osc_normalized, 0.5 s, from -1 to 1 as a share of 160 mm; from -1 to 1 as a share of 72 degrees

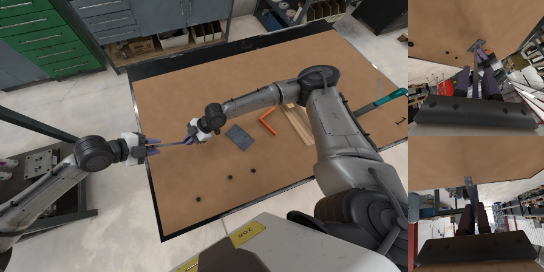R 418 -55 173, 0 71 -71, -100 -1 -1, 10. L 418 65 273, 1 -72 -70, 70 -49 51, 26. Base. Head -27 69. Camera 210 -25 742, 32 -16 -93, -45 -89 0

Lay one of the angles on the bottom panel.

[0.000, 0.000, 0.000, 0.000, 0.000, 0.000, 0.84, 0.000, 0.000, 0.000, 0.000, 0.000, 0.000, 1.00, 0.000, 0.000, 0.000, 0.000, 0.000]
